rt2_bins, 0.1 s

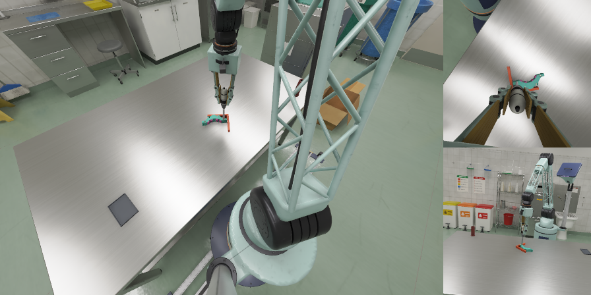R 582 -154 174, 4 -2 -100, 71 71 1, 34. Base. Head -30 56. Camera 41 174 666, 48 -28 -83, -50 -86 0

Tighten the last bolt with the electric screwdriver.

0 128 128 131 128 128 128 255 128 128 128 128 128
